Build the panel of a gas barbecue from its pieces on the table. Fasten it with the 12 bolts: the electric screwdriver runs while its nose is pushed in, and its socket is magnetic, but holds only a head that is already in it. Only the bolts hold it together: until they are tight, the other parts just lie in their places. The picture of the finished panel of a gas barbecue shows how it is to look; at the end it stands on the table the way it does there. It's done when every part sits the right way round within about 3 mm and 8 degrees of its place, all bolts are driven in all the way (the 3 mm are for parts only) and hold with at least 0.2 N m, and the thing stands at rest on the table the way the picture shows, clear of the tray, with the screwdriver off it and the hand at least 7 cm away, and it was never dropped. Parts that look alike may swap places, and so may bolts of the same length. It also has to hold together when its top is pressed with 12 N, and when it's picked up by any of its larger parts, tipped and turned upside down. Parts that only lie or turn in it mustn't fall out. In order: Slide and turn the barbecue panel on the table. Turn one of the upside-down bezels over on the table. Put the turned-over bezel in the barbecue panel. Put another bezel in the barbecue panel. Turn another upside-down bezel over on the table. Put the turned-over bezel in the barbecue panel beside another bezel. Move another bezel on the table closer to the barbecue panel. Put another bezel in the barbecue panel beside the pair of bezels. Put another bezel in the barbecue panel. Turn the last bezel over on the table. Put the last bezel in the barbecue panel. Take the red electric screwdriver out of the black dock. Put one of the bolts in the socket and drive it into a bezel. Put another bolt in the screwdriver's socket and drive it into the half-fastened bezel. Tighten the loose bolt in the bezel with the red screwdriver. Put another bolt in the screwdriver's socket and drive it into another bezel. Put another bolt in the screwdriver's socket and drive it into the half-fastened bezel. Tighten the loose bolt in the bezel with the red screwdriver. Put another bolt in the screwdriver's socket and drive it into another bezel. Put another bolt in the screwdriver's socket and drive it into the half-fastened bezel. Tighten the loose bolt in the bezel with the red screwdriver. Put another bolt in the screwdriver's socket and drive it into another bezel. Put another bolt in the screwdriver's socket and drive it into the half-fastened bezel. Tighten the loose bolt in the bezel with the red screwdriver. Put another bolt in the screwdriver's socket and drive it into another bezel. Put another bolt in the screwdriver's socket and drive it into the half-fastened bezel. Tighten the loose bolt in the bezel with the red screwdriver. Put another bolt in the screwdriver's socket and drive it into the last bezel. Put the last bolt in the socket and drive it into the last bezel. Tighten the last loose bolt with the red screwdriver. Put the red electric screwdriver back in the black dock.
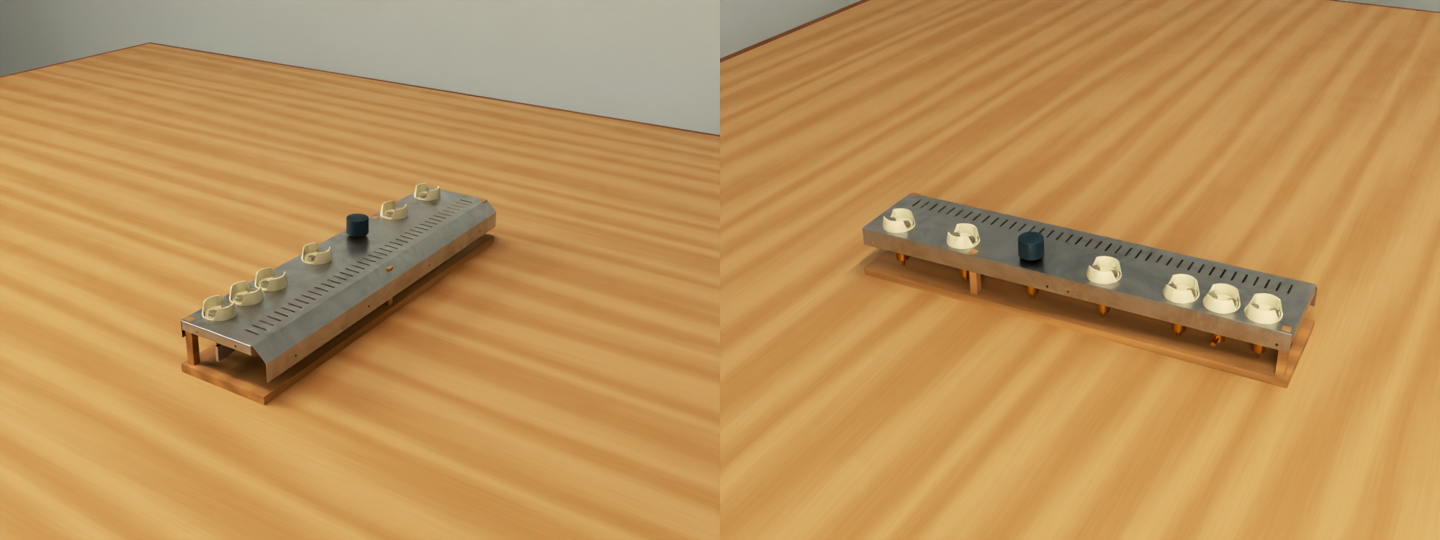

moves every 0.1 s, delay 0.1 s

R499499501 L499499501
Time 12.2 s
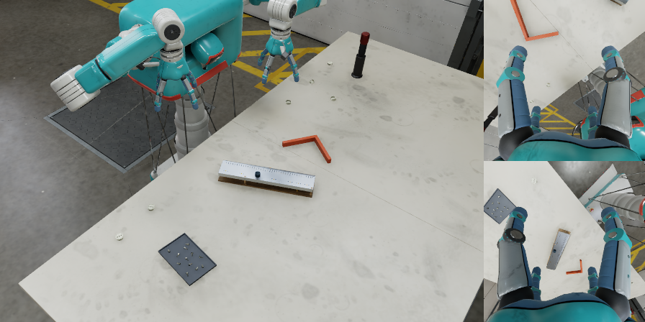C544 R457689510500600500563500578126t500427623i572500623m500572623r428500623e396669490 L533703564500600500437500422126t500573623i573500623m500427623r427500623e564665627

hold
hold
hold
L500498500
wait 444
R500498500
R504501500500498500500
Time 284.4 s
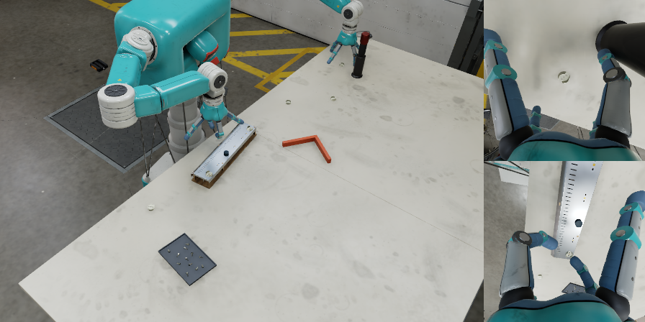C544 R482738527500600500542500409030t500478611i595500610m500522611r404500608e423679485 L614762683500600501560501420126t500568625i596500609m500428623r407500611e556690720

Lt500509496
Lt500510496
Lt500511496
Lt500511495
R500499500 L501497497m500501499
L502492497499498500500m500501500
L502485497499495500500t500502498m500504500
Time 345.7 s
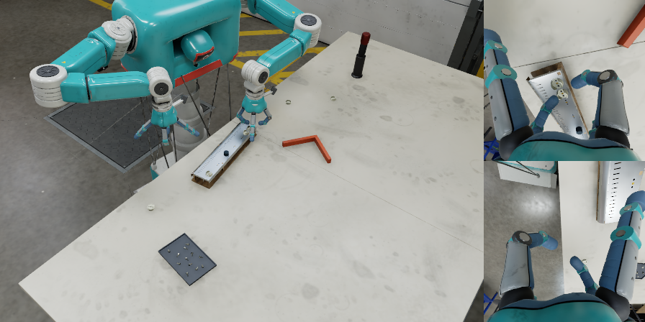C544 R444738520500600500508500400030t500478611i595500610m500522611r404500608e374677504 L516756561500600500599500488030t500522611i596500609m500478611r409500613e560695615

L540495531500520500500
L539496531500520499500m500499500
L538497530501520499500r496500497
L539498529501520500500
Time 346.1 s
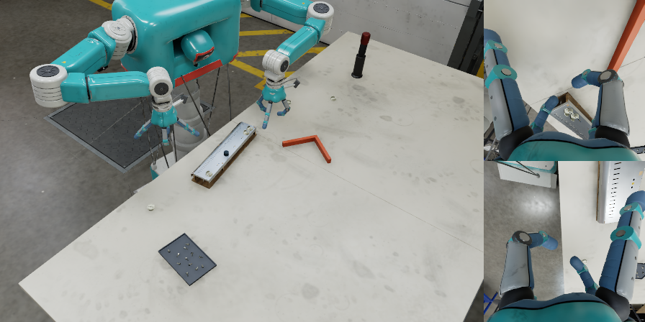C544 R444738520500600500508500400030t500478611i595500610m500522611r404500608e374677504 L534754574501600500591499459032t500523611i596500609m500478611r410500614e573692632

L540498529500520500500
L540499530500520500500m500499500r497500497
L540500531500520500500r497500497e512489541
L540502531500520500500r497500497
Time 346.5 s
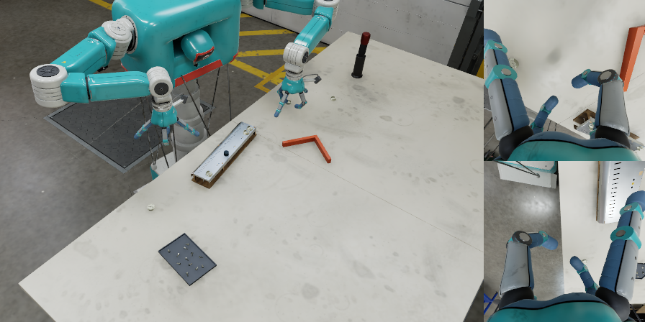C544 R444738520500600500508500400030t500478611i595500610m500522611r404500608e374677504 L551755587500600500575500434032t500523611i596500609m500477611r407500611e580689650

L540503530500520500500
L541504529500520500500
L541506529500520499500
L541506529500520499500
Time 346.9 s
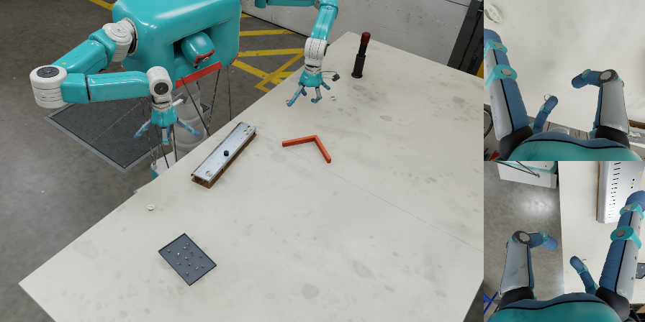C544 R444738520500600500508500400030t500478611i595500610m500522611r404500608e374678504 L569757600500600500552500415033t500523611i596500609m500477611r407500611e583685667

L539506530500520500500
L537506531500520500500t500501500
L535507528500519500500e497494520
L531507523500516500500
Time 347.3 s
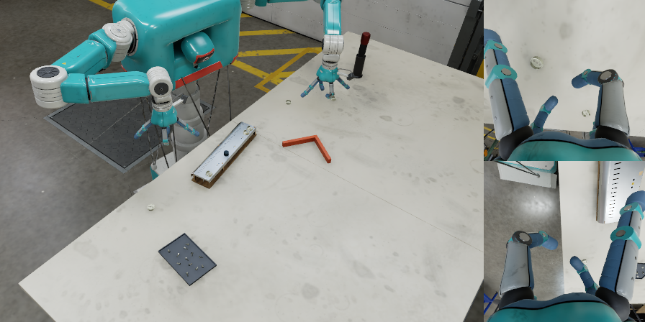C544 R444738520500600500508500400030t500478611i595500610m500522611r404500608e374678504 L586761613500600500524500403033t500523611i596500609m500477611r407500611e582684681

L522504516500511499500
L513502511500507499500
L506499505
hold
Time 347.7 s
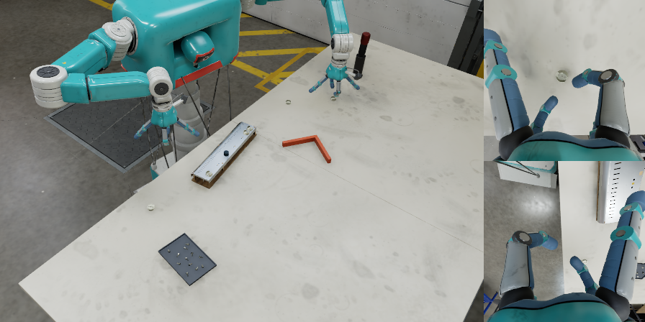C544 R444738520500600500508500400030t500478611i595500610m500522611r404500608e374678504 L595763620500600500509500400034t500524611i596500609m500477611r407500611e581683686

L500498500
hold
hold
hold
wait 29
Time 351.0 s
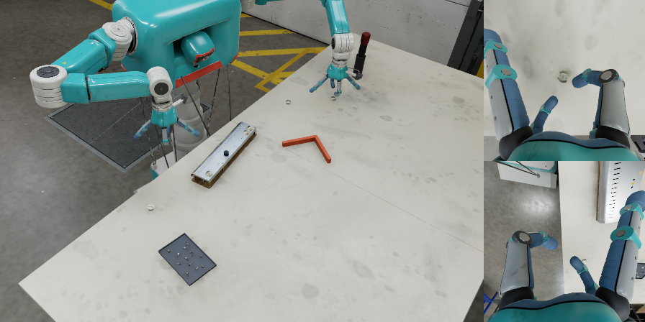C544 R444738520500600500508500400030t500478611i595500610m500522611r404500608e374678504 L595763619500600500510500400034t500524611i596500609m500477611r407500611e581683686

hold
hold
hold
hold
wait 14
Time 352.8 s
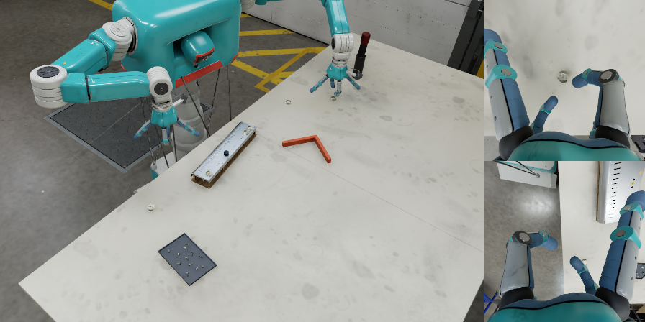C544 R444738520500600500508500400030t500478611i595500610m500522611r404500608e374678504 L595763619500600500510500400034t500524611i596500609m500477611r407500611e581683686

hold
hold
hold
hold
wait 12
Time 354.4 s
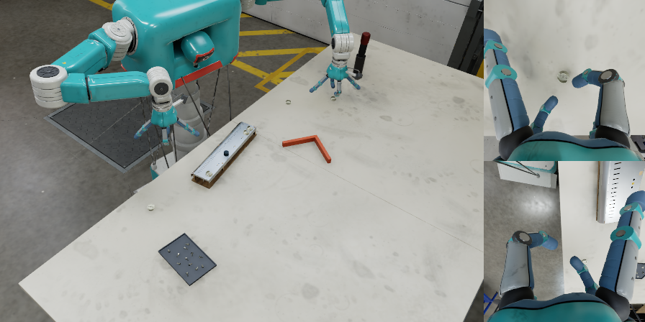C544 R444738520500600500508500400030t500478611i595500610m500522611r404500608e374678504 L595763619500600500510500400034t500524611i596500609m500477611r407500611e581683686

hold
hold
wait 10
L500502501
L500507501
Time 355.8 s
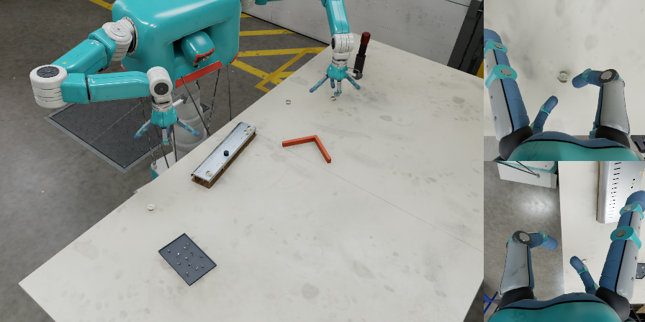C544 R444738520500600500508500400030t500478611i595500610m500522611r404500608e374678504 L595763619500600500510500400034t500524611i596500609m500477611r407500611e581683686

L499513501500501500500
L499517501
L500517501
L500514502
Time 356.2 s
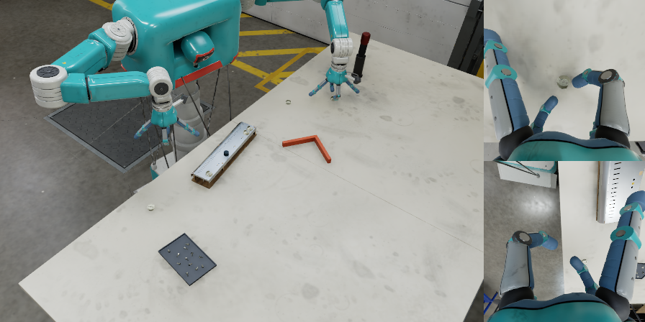C544 R444738520500600500508500400030t500478611i595500610m500522611r404500608e374678504 L595769620500600500509500400034t500524611i596500609m500477611r407500611e581685685

L500509502
L500505501
Lr498500498
Lr498500498
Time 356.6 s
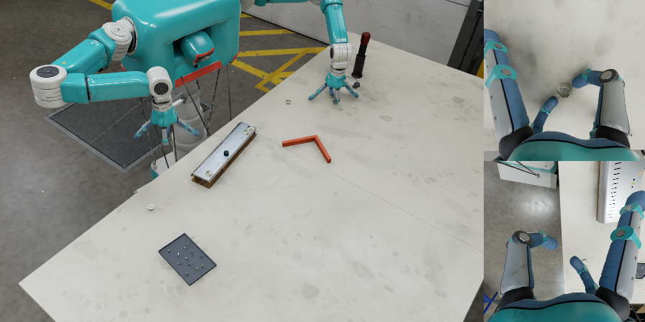C544 R444738520500600500508500400030t500478611i595500610m500522611r404500608e374677504 L595773620501600500509500400033t500523611i596500609m500477610r406500611e582688684

Lt500498501m500501501r497500497
Lt500496501m500504501
Lm500506501
Lt500496501m500504501
Lm500504501
Lt500497500m500504500
Lt500497500m500505500
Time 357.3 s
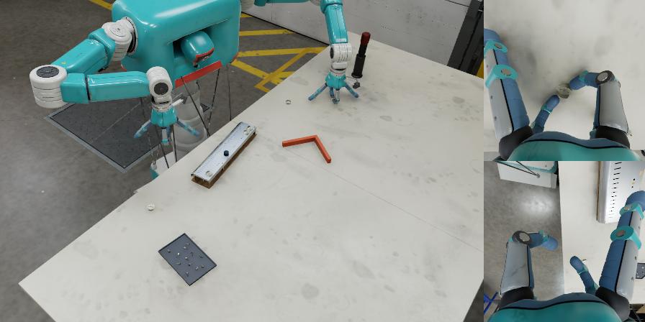C544 R444738520500600500508500400030t500478611i595500610m500522611r404500608e374678504 L596773620501600499509499400025t500519611i596500609m500480611r406500611e582688684

Lt500496500
Lm500504501r498500498
L499502501t500499501m500504501
Lt500500499m500502499
L499502500t500499499i497500502m500503498r501500500
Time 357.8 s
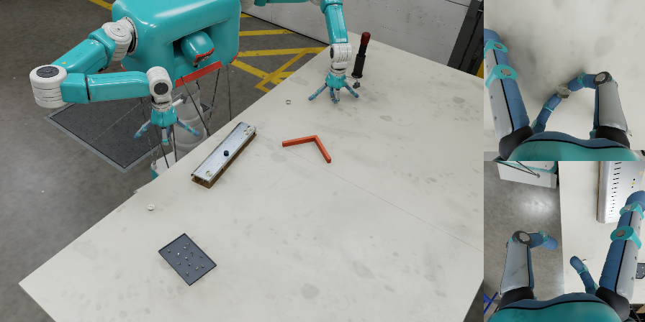C544 R444738520500600500508500400030t500478611i595500610m500522611r404500608e374678504 L596773620501600500509499400018t500516611i596500609m500484611r406500611e582688684

Li495500504r502500502
Lt500498500i495500504m500504499r503500503
Li495500504r504500503
Li495500504
Lt500498499i495500504
Li495500504r505500504
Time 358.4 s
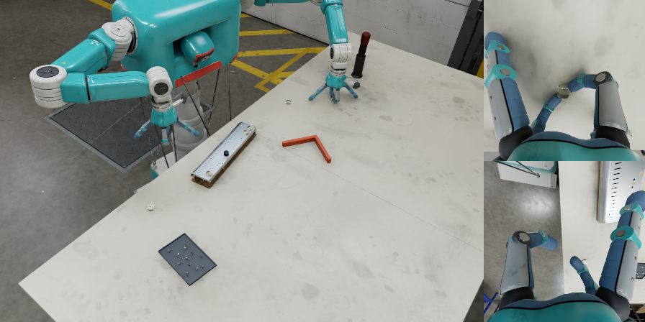C544 R444738520500600500508500400030t500478611i595500610m500522611r404500608e374678504 L596773620501600500509500400018t500516610i592500612m500484610r407500611e582688684

hold
hold
hold
Li496500503
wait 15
Lm500505498
hold
hold
Li495500504
hold
Li496500503
hold
hold
hold
hold
hold
hold
hold
L499501500
L499499500
L499498501
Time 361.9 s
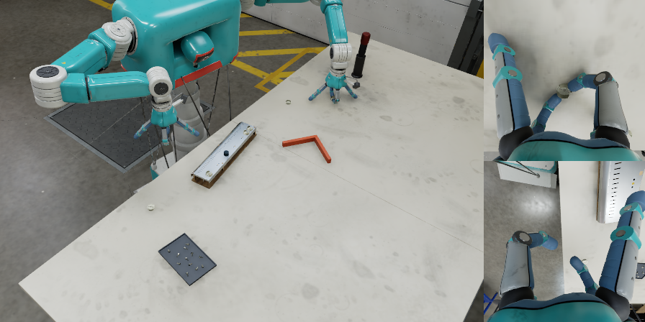C544 R444738520500600500508500400030t500478611i595500610m500522611r404500608e374678504 L596773620501600500509500400018t500516611i591500613m500484611r407500611e582688684

L498493500t500498499
L496488499500499501500
L491483494500498500500
L483481488500497500500
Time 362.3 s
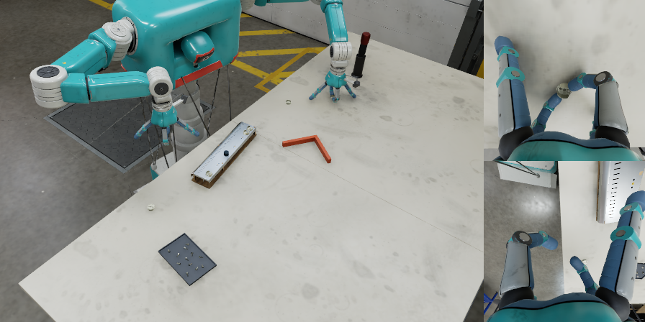C544 R444738520500600500508500400030t500478611i595500610m500522611r404500608e374678504 L595771620500600500509500400018t500516611i587500616m500485611r411500614e582687684

L475482481500495500500r501500501
L467484474500493500500
L463487471500493500500
L461488470500493500500r500500499e502501471
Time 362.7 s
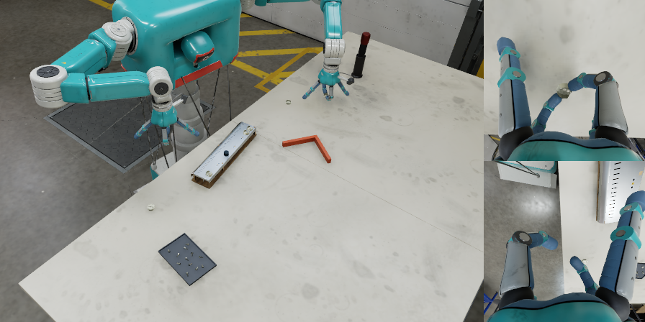C544 R444738520500600500508500400030t500478611i595500610m500522611r404500608e374677504 L585764611500600500517500401018t500516611i586500617m500485611r412500615e582685680

L460489471500492501500
L460491471500492500500
L460492471500492500500
L460491471500492500500
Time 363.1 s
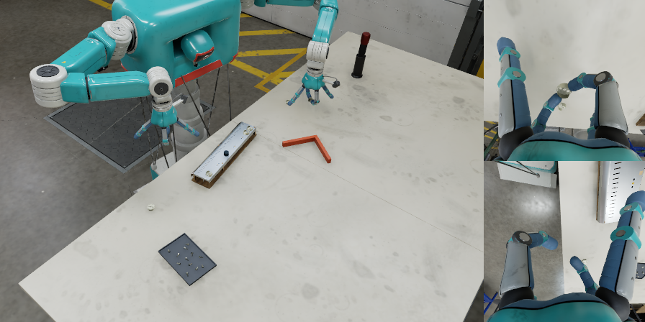C544 R444738520500600500508500400030t500478611i595500610m500522611r404500608e374677504 L567760598500600500528500404018t500516611i586500617m500485611r415500617e583687666

L461492471500492500500
L461493470500492500500
L461494470500492500500e489503458
L461496471500492500500
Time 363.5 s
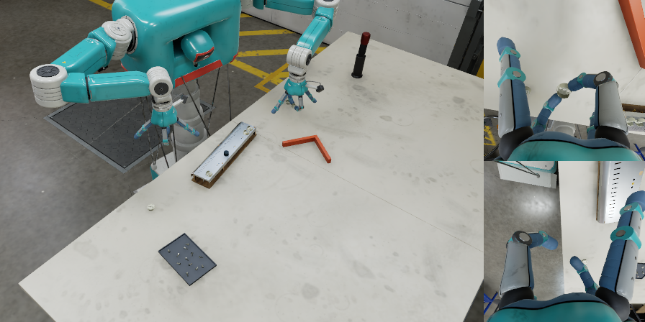C544 R444738520500600500508500400030t500478611i595500610m500522611r404500608e374677504 L550757585501600500539500408018t500516611i586500617m500485611r415500618e580690650

L460497471500492500500
L460496470499493500500
L459497470499493500500
L460497470500492500500
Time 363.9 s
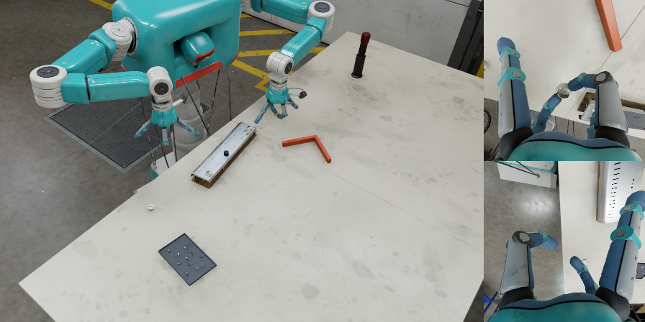C544 R444738520500600500508500400030t500478611i595500610m500522611r404500608e374678504 L533756572501600500550500413018t500516611i586500617m500485611r415500618e573692631

L460498471500492500500
L460499472499492500500
L463500474499493500500
L468502477500494500500
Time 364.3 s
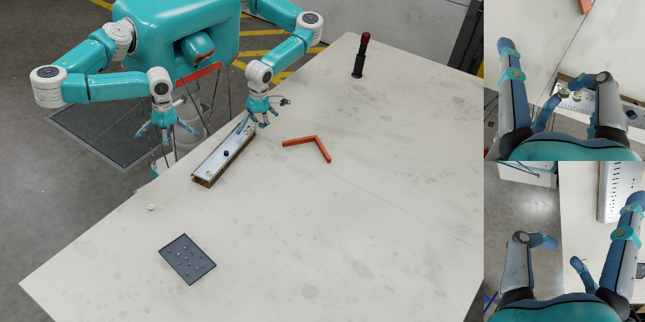C544 R444738520500600500508500400030t500478611i595500610m500522611r404500608e374678504 L516756559501600500560500420018t500516611i586500617m500485611r415500618e560694615

L476502482500495500500
L484501488499497500500
L492500494
L497499498
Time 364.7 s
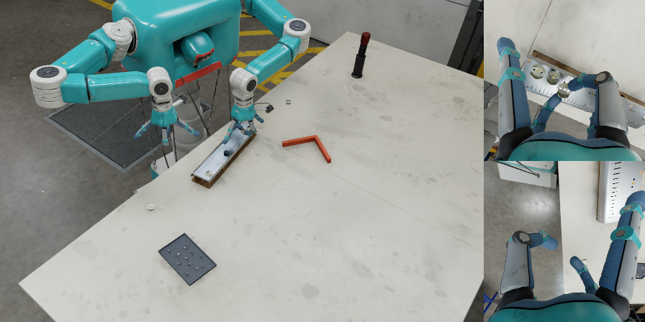C544 R444738520500600500508500400030t500478611i595500610m500522611r404500608e374678504 L505758550501600500566500425018t500516611i586500617m500485611r415500618e550695606

hold
hold
hold
hold
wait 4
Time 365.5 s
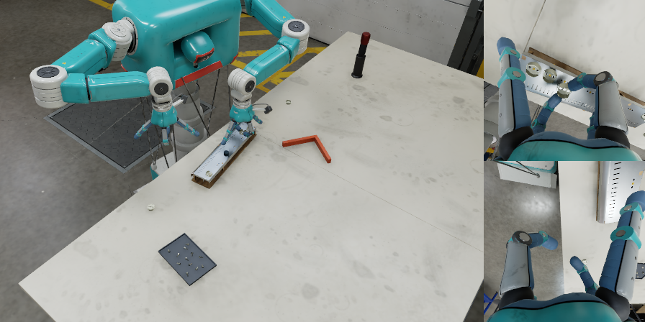C544 R444738520500600500508500400030t500478611i595500610m500522611r404500608e374678504 L504758550501600500566499425018t500516611i586500617m500485611r415500618e549695606

hold
hold
L499498501500499500500
hold
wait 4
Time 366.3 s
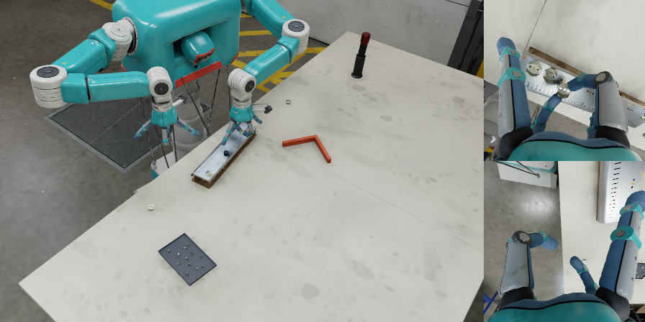C544 R444738520500600500508500400030t500478611i595500610m500522611r404500608e374678504 L504758550501600500566500425018t500516611i586500617m500485611r415500618e549695606

hold
hold
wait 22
Lm500504497
hold
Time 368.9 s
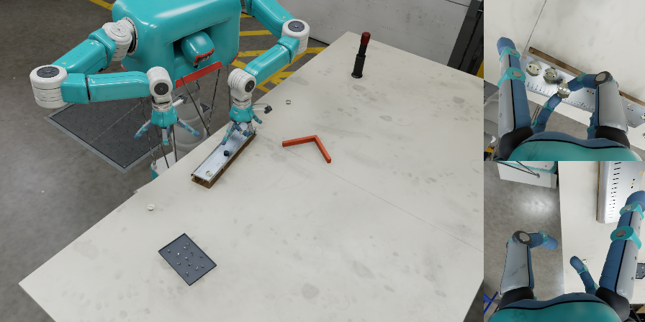C544 R444738520500600500508500400030t500478611i595500610m500522611r404500608e374678504 L504758550501600500566500425018t500516611i586500617m500485611r415500618e549695606

hold
hold
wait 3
Lm500504498
hold
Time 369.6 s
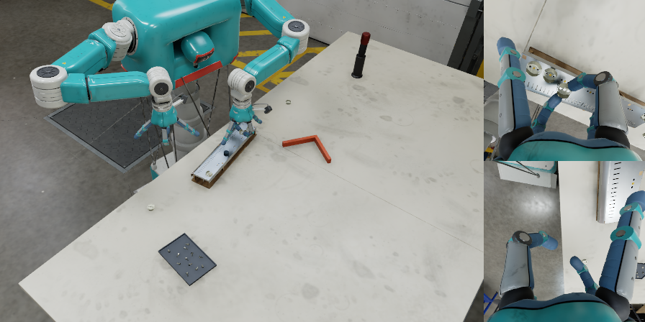C544 R444738520500600500508500400030t500478611i595500610m500522611r404500608e374678504 L504758550501600500566500425018t500516611i586500617m500485610r415500618e549695606

hold
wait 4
L500500500500501500500t500498499i503500498m500503498
L500502500i504500497r495500496
L500505500500502500500t500499500m500502499r494500496
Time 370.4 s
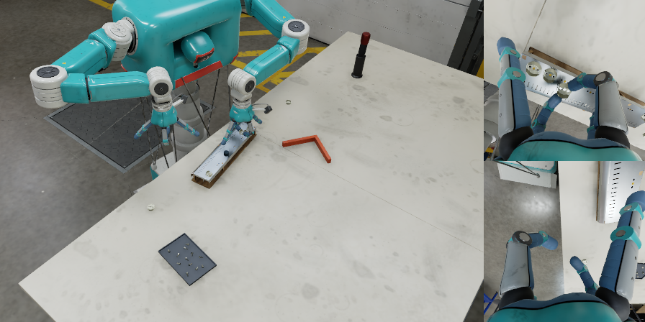C544 R444738520500600500508500400030t500478611i595500610m500522611r404500608e374678504 L504758550501600500566500425018t500516611i586500617m500485610r415500618e549696606

L499509500500503500500i504500497
L499509500500503500500i504500497r494500495
L500506501i504500497
L500503501r497500497
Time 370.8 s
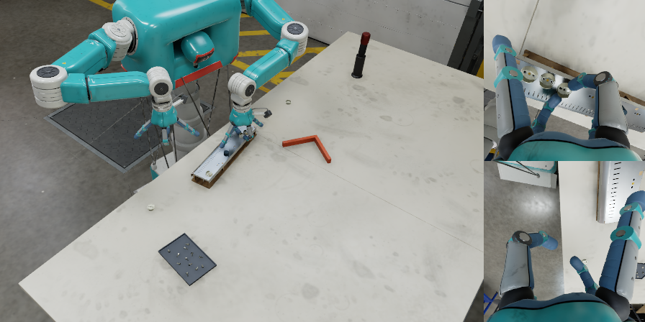C544 R444738520500600500508500400030t500478611i595500610m500522611r404500608e374678504 L504762549500600500563500422018t500517611i590500614m500485610r411500615e548698605

Li502500498m500501500
L500500500
Lr496500497
Lm500502499
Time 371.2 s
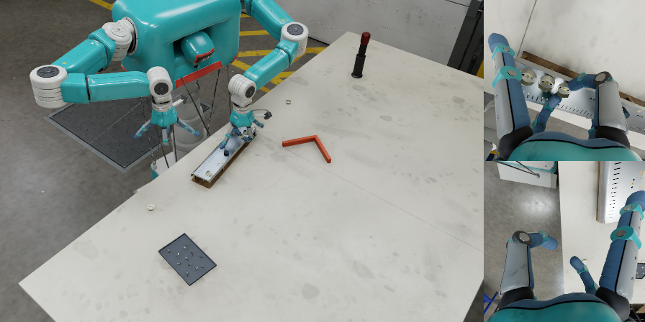C544 R444738520500600500508500400030t500478611i595500610m500522611r404500608e374678504 L504763549500600500563500422018t500516611i591500613m500485611r410500614e548698606

hold
Li504500497
hold
hold
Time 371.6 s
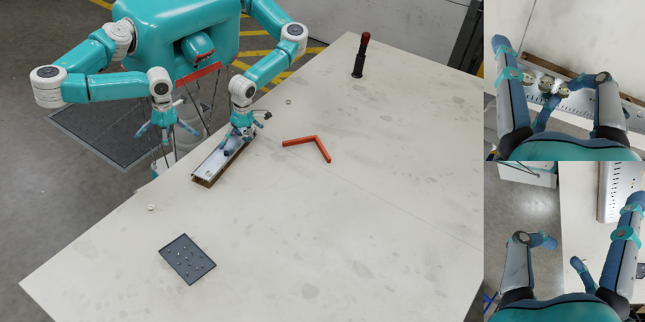C544 R444738520500600500508500400030t500478611i595500610m500522611r404500608e374678504 L504763549500600500563500422018t500516611i590500614m500485611r407500611e548698606

hold
hold
hold
hold
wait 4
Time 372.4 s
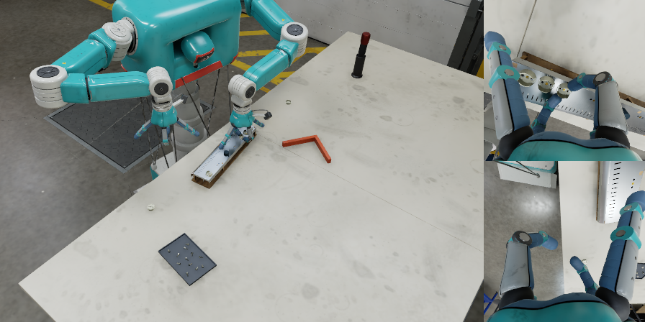C544 R444738520500600500508500400030t500478611i595500610m500522611r404500608e374678504 L504763549500600500563500422017t500516611i593500611m500485611r407500611e548698606

hold
hold
hold
hold
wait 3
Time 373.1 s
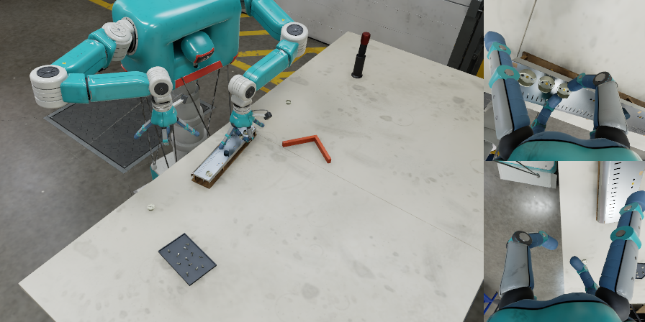C544 R444738520500600500508500400030t500478611i595500610m500522611r404500608e374678504 L504763549500600500563500422017t500516611i593500611m500485611r407500611e548698606

hold
hold
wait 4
Lt500499500
hold
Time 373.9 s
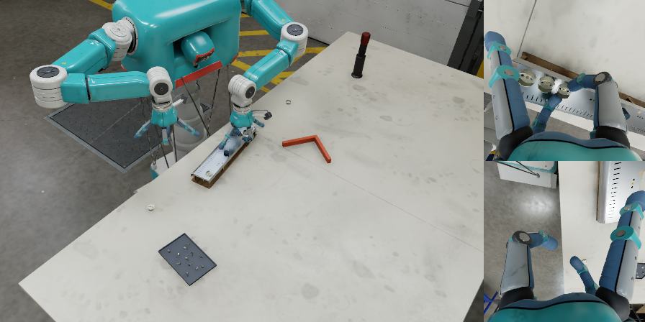C544 R444738520500600500508500400030t500478611i595500610m500522611r404500608e374678504 L504763549500600500563500422016t500515611i593500611m500486610r406500611e548698606

hold
hold
hold
hold
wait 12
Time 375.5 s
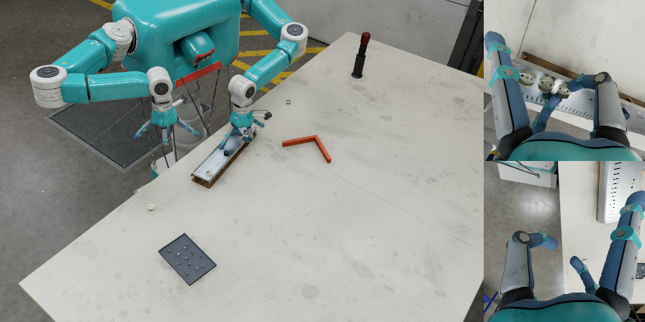C544 R444738520500600500508500400030t500478611i595500610m500522611r404500608e374678504 L504763549500600500563500422015t500515611i593500611m500486610r406500611e548698606

hold
hold
hold
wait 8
L499498501500498500500
